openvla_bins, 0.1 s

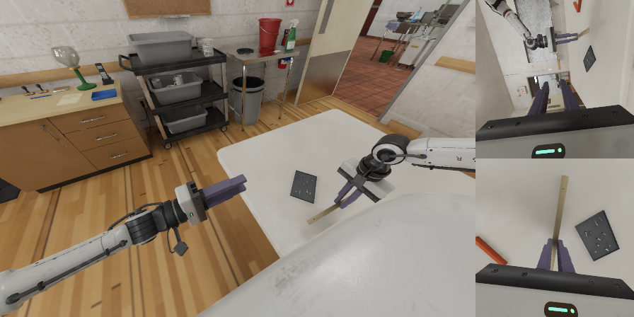R 372 158 571, 0 70 72, -44 -64 63, 13. L 9 72 453, 88 -33 33, 0 70 71, 30. Base. Head -28 46. Camera 592, 0 -69 -72

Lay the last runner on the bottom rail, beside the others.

128 128 128 128 128 128 0 128 128 128 128 128 128 60 124 128 128 128 128
